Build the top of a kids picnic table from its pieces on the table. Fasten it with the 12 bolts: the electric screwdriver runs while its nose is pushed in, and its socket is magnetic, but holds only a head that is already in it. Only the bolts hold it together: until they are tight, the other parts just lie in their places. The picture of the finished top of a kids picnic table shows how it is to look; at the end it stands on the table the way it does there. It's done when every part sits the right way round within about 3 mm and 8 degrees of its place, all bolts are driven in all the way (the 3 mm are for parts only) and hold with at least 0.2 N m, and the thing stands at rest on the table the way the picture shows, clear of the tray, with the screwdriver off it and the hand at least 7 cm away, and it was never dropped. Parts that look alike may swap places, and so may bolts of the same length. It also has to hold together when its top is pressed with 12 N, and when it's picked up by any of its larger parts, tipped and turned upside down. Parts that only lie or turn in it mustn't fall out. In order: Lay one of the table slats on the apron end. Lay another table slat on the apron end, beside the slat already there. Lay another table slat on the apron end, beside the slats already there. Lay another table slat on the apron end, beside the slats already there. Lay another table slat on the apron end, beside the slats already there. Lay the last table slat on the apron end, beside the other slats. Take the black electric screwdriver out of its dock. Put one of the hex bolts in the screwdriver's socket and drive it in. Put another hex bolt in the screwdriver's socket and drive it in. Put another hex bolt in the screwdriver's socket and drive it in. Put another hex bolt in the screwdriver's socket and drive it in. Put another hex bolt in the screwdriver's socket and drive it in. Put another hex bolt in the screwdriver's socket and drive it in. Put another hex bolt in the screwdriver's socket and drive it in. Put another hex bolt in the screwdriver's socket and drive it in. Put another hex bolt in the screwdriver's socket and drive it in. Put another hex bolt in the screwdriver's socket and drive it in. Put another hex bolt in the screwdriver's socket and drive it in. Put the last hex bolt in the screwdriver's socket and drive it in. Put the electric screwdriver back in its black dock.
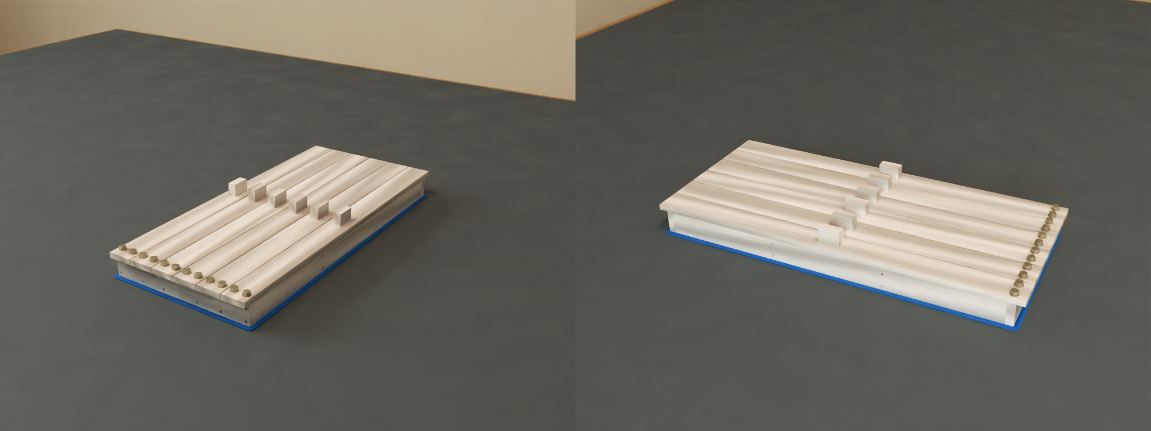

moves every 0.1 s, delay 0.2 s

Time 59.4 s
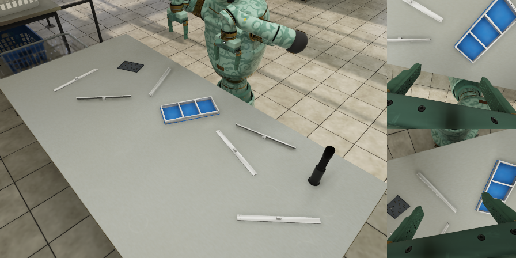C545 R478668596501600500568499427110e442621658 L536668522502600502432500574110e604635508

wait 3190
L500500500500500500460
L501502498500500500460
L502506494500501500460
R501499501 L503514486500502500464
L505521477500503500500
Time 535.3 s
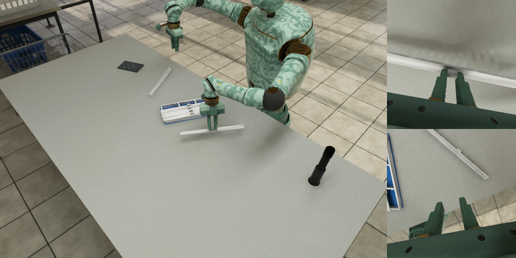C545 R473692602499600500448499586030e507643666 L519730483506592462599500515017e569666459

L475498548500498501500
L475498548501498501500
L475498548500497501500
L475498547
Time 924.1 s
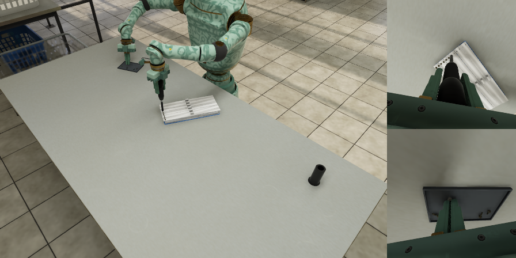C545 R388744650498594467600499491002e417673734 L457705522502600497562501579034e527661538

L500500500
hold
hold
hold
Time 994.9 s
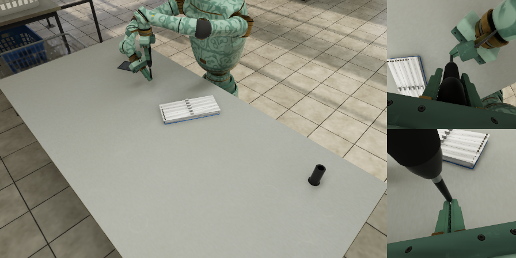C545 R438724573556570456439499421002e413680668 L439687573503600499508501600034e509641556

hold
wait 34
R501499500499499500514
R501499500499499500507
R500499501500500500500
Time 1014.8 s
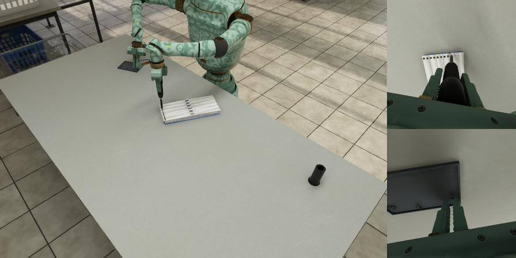C545 R404741634489589455596499473008e411658723 L456706528503600499507501600034e528656538

hold
hold
hold
L500504500
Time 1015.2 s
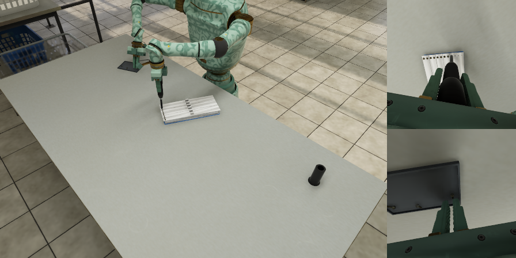C545 R404741634489589455596499473008e411658724 L456706528503600499507501600034e527656538

L501504500
hold
hold
L500504501
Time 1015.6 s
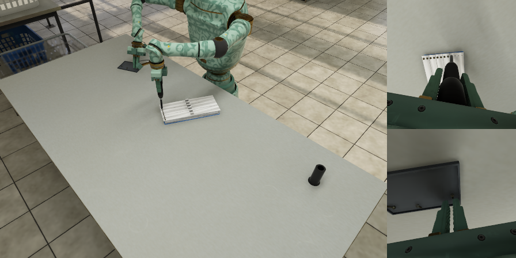C545 R404741634489589455596499473008e411658724 L456706528503600499507501600034e528656538

hold
L500505500
hold
hold
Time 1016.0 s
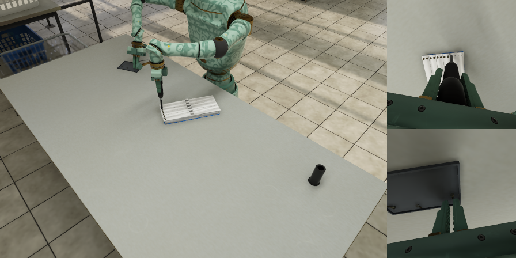C545 R404741634489589455596499473008e411658724 L456707528503600498507501600034e528656538

hold
hold
hold
hold
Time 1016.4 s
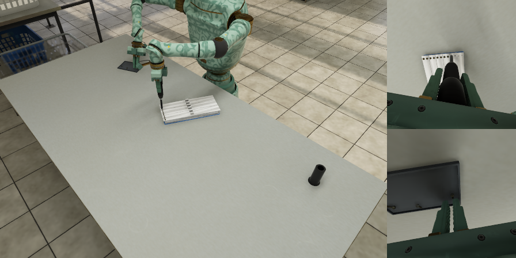C545 R404741634489589455596499473008e411658724 L456707528503600499507501600034e527656538

hold
hold
hold
hold
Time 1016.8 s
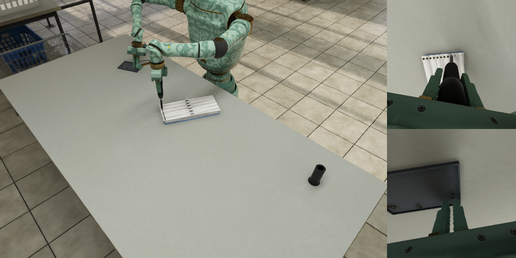C545 R404741634489589455596499473008e411658724 L456707528503600499507501600034e527656538

hold
hold
hold
hold
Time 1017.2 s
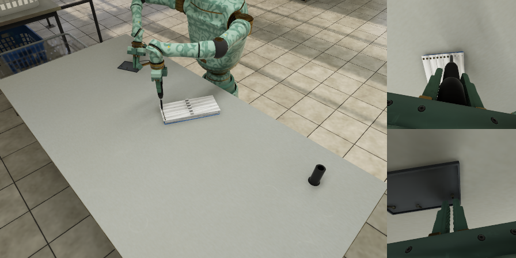C545 R404741634489589455596499473008e411658724 L456707528503600499507501600034e527656538

hold
hold
hold
hold
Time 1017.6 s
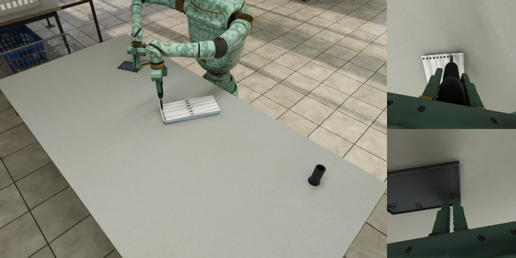C545 R404741634489589455596499473008e411658724 L456707528503600499506501600034e527656538

hold
hold
hold
hold
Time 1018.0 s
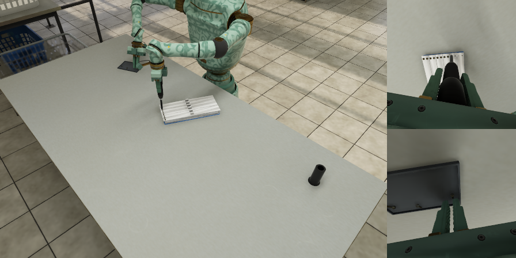C545 R404741634489589455596499473008e411658724 L456707528503600499507501600034e527656538

hold
L500503501
L500501501500498500500
L500498500500497500500
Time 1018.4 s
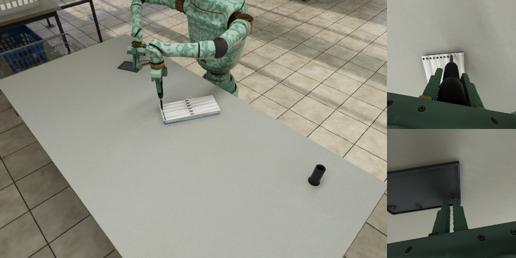C545 R404741634489589455596499473008e411658724 L456707528503600499507501600034e527656538

L500497500500496500500
L501497500500497500500
L501496500
L501494500
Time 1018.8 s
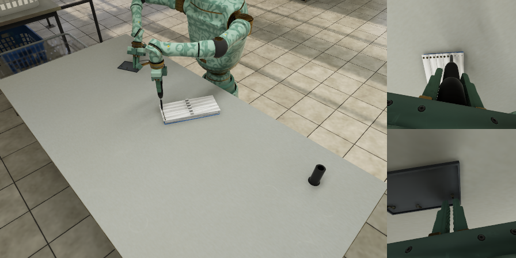C545 R404741634489589455596499473008e411658724 L456706528503600499503501600034e527656538

L500492500
L500491501
L500490501
L501487500
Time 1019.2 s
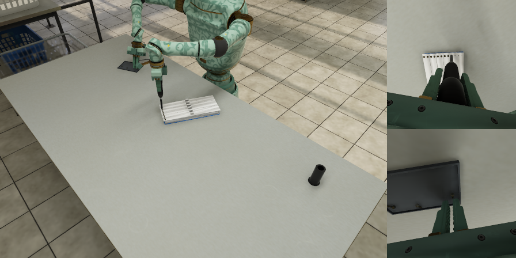C545 R404741634489589455596499473008e411658724 L456705528503600499502501600034e527655539

L502485500
L502486500
L501491501
hold
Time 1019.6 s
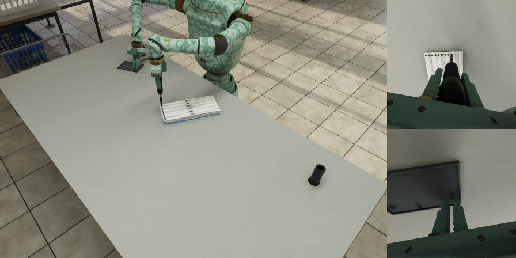C545 R404741634489589455596499473008e411658724 L456699528503600499502501600034e527651539

hold
hold
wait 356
R500497501
R500496501502503499500
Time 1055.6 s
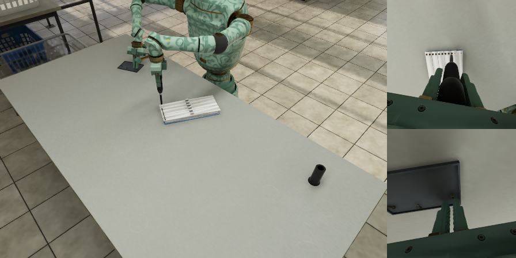C545 R404741634489589455596499473008e411658724 L456698528503600499502501600034e527651539

R500494501505508498500
R500494502509515496500
R500496503513521494500
R501497504515526491500
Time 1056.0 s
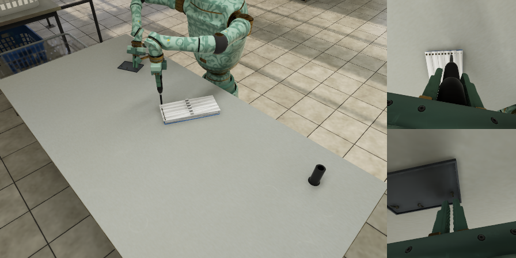C545 R404740634487591461594498466008e411657722 L456698528503600499502501600034e527651539

R502498504516529489500
R503497504516531487500
R504497504515531485500
R505497503512531483500
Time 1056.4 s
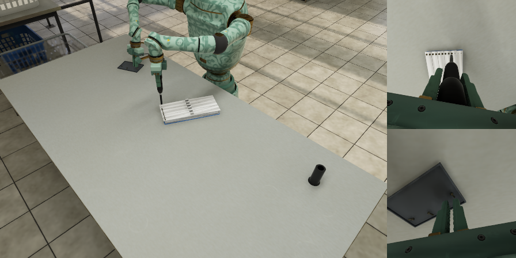C545 R404739636491599486573497432008e408654712 L456698528503600499502501600034e527651539

R506497501510532480500e498501483
R507497500508532479500
R507496499506532479500
R506495498503531480500
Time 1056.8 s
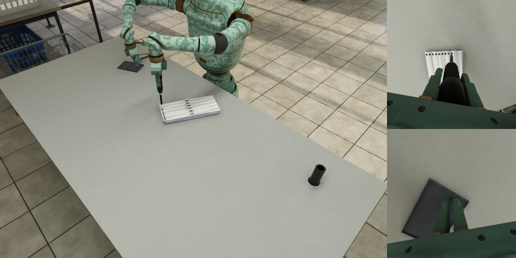C545 R406738637520598502527497404008e406654701 L456698528503600499502501600034e527651539

R506495497501531480500
R505497497499528481500
R503500497497523484500
R501504498497518489500
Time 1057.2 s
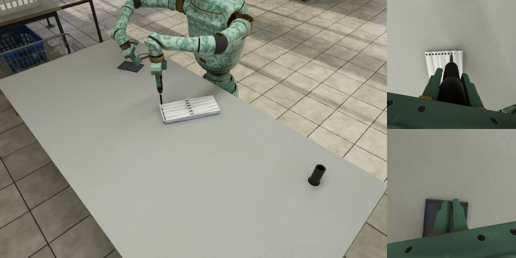C545 R409736636544589492486498401008e406658703 L456698528503600499502501600034e527651539

R501508499498511493500
R501509500499505497500
R501508500
R501506500
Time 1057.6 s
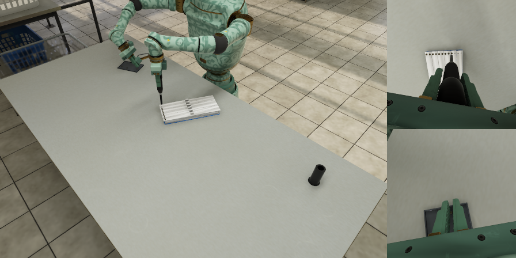C545 R409739635554581478464499407008e407664707 L456698528503600499502501600034e527651539

R501505500500500500500
R501504500
R501503500
R501502501
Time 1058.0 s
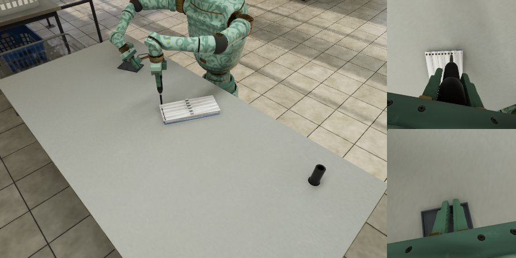C545 R409742635554581478463499407008e407665706 L456698528503600499502501600034e527651539

R500501501
R499500501
R498500501
R498500501
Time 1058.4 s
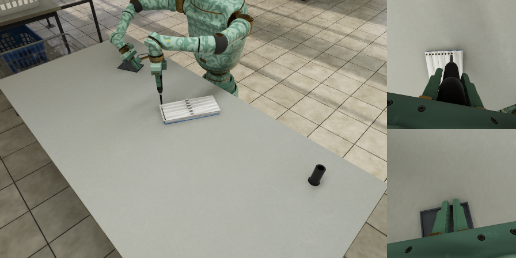C545 R409743635554581478464499407008e407666706 L456698528503600499502501600034e527651539

R498500501
R498500502
R498500502
R498499502
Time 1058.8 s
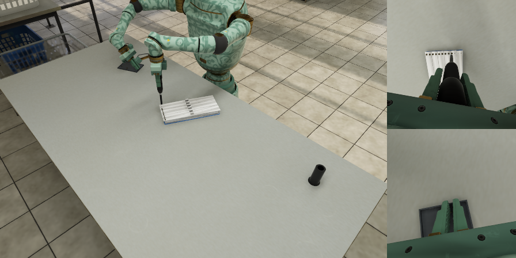C545 R408743635554581478464499407008e407666706 L456698528503600499502501600034e527651539

R498499502
hold
R500498501
R501496500
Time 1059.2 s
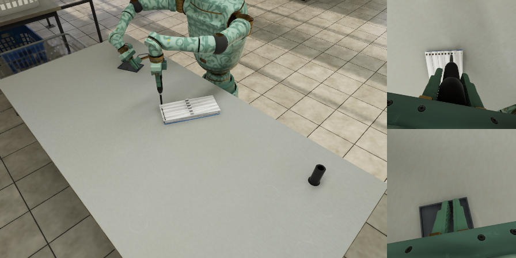C545 R407743636554581478464499407008e407666706 L456698528503600499502501600034e527651539

R500493500
R500493500500498501500
R500496501500495503500
R500499502501489506500
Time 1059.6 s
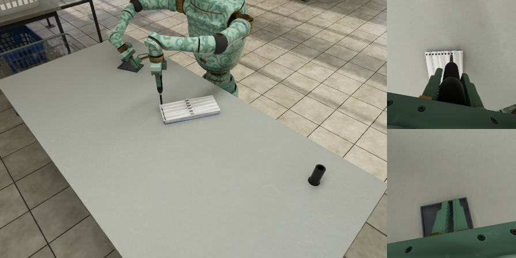C545 R407741636554581478464499407008e407665706 L456698528503600499502501600034e527651539

R500501503502482511500
R499501504502477515500
R498500504501474517500e498484487
R497500503500471518500
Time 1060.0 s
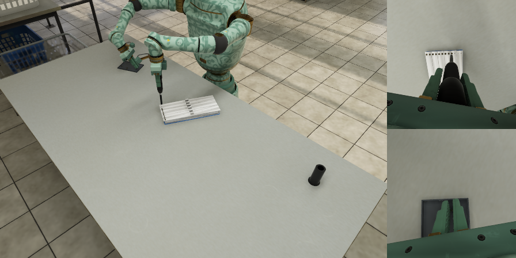C545 R406741636547588490483497401008e406663704 L456698528503600499502501600034e527651539

R496500502498469519500
R496499501496469519500
R496499501493469518500
R497499500491468517500
